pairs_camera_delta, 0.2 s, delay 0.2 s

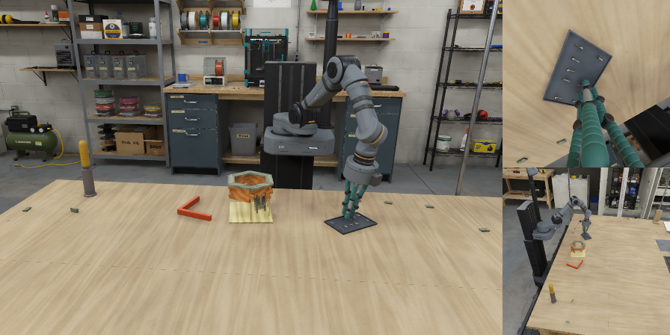R 329 155 1280, -12 88 46, -98 -4 -19, 13. Base. Camera 595, 0 -94 -33

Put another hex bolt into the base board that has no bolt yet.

position x=+0 y=+3 z=+1 rotation rx=+0.0 ry=+0.1 rz=+0.0
